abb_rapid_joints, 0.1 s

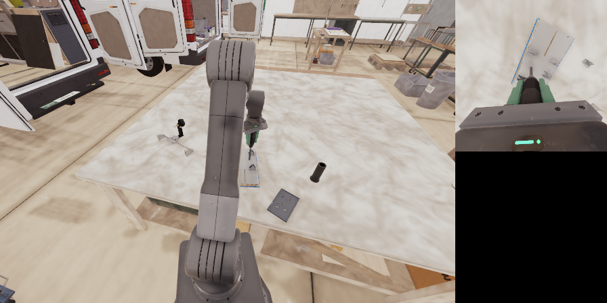R joints 16 44 75 -1 62 -35, 571 -222 175, -2 -1 -100, -33 94 0, 32. Torso joints 449. Base. Camera -85 -12 736, 72 -10 -68, -13 -99 0
MoveAbsJ [16.5,43.7,74.8,-0.5,62.2,-35.5], vmax, fine, tool0;
g_MoveTo 32.4;
Set_torso [448.5];
Set_base [0.0,0.0,0.0];

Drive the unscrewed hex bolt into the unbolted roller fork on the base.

MoveAbsJ [16.5,43.7,74.7,0.0,62.7,-7.3], vmax, fine, tool0;
g_MoveTo 0.0;
Set_base [0.1,0.2,0.0];
